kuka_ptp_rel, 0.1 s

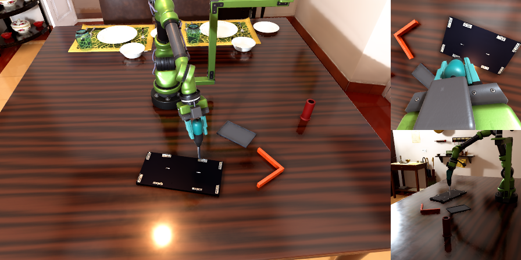R joints -2 12 11 108 -8 50 -19, 428 108 177, 28 16 -95, 27 -96 -8, 40. Camera 1111 41 865, -71 6 -70, 9 100 0

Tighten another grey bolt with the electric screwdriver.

PTP_REL {A1 1.19, A2 0.96, A3 0.08, A4 -0.77, A5 1.42, A6 0.96, A7 -2.28}
GRIP(30.0)
